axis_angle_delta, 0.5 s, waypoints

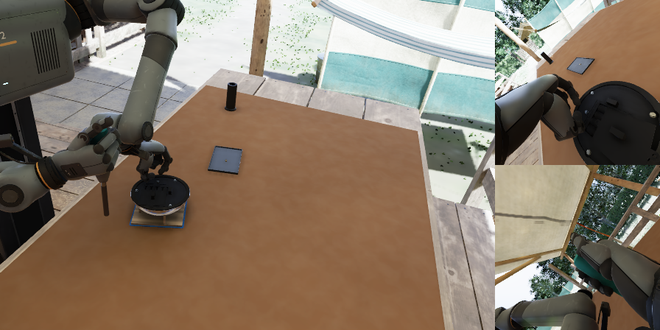R 517 -105 1083, -1 95 32, 98 -4 17, 0, tips 69 94 78, 24 36 85, 6 25 70, -12 22 62. L 461 70 838, 4 7 -100, 0 -100 -7, 3, tips 17 -32 107, 25 -60 109, 6 -44 75, -13 -40 66. Base. Camera 1046 -617 1478, -35 76 -55, 87 48 10

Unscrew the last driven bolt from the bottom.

right position: 0.0 0.0 0.1; rotation: -1.00 -0.07 0.02 0.3; thumb: -0.3 0.1 0.1; index: 0.0 -0.1 -0.6; middle: 0.0 0.1 -0.5; ring: 0.0 0.2 -0.5
left position: 0.9 -0.6 -0.7; rotation: -0.62 -0.78 -0.02 0.6; thumb: 0.0 0.0 0.0; index: 0.0 0.0 0.0; middle: 0.0 0.0 -0.1; ring: 0.0 0.0 0.0
